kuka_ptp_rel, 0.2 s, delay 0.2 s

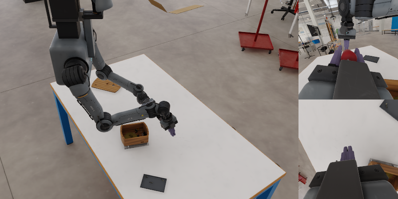R joints 18 5 -10 89 21 -88 51, 588 -257 970, 32 -9 -94, -85 -46 -24, 2. L joints 12 5 -28 69 -42 28 -23, 491 -101 1014, 37 -91 20, -83 -42 -37, 39. Torso joints 568. Base. Camera 326 -1477 2277, 7 76 -64, 100 -7 3

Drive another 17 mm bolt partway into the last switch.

R: PTP_REL {A1 -0.02, A2 -0.03, A3 -0.01, A4 -0.10, A5 0.00, A6 0.11, A7 0.01}
R: GRIP(0.1)
L: PTP_REL {A1 -2.97, A2 -2.47, A3 2.98, A4 1.35, A5 0.87, A6 -1.55, A7 5.21}
L: GRIP(0.3)
